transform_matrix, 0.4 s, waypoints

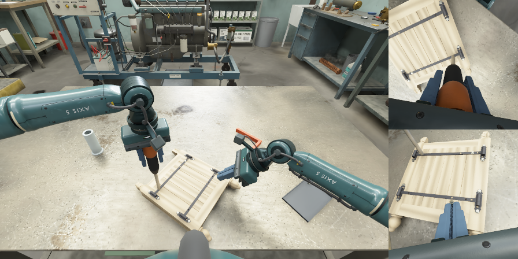R 459 -91 79, 12 68 -72, 97 -25 -7, 2. L 441 120 185, -3 -1 -100, -33 94 0, 37. Base. Head 0 41. Camera 113 0 584, 76 0 -66, 0 -100 0
right matrix: 0.232 0.965 0.120 0.459 0.690 -0.250 0.679 -0.091 0.686 -0.075 -0.724 0.079; gripper: 0.002
left matrix: -0.943 -0.330 -0.026 0.441 -0.330 0.944 -0.005 0.120 0.026 0.004 -1.000 0.185; gripper: 0.037
base: 0.000 0.000 0.000
head: 0.000 0.716

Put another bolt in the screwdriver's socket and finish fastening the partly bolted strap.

right matrix: 0.125 0.984 0.125 0.469 0.694 -0.177 0.698 -0.031 0.709 0.000 -0.705 0.058; gripper: 0.000
left matrix: -0.944 -0.330 -0.024 0.441 -0.330 0.944 -0.008 0.121 0.026 0.000 -1.000 0.178; gripper: 0.027
